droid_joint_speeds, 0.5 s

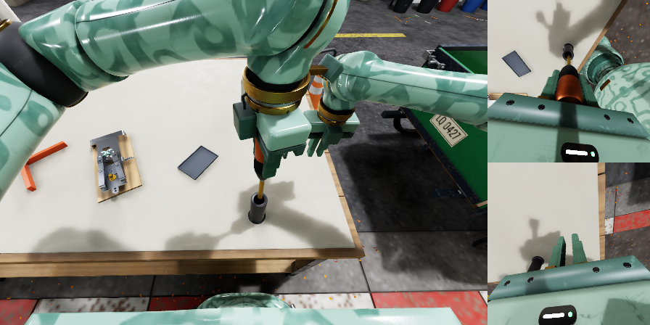R joints 96 43 -92 106 118 -104 95, 492 -193 121, 0 0 -100, 1 -100 0, 14. L joints 104 5 -75 108 145 -130 77, 362 -37 262, -1 0 -100, -96 -27 1, 36. Torso joints 258. Base. Camera 173 -1 522, 58 -1 -81, -1 -100 0

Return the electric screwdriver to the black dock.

[0.00, 0.00, 0.00, 0.00, 0.00, 0.00, 0.00, 0.88, -0.27, 0.00, -0.06, 0.06, -0.27, 0.00, 0.00, 0.77, 0.000, 0.000, 0.000, 0.000]
